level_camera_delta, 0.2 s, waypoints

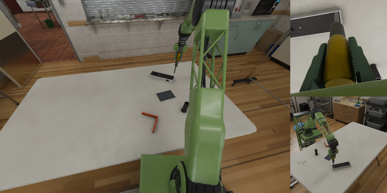R 302 528 936, -5 99 -13, 96 1 -29, 34. Base. Head 2 48. Camera 747, 0 74 67, 100 0 0

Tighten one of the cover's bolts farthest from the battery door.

R496504508493500497490 B500500500
